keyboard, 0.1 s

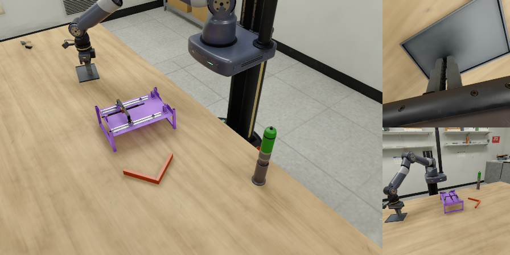R -488 820 1305, 1 100 0, -20 0 98, 6. Base. Camera 842, 1 67 74, 100 -1 0

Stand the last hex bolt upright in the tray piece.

> a1 r7 s6 k1 j1 x6
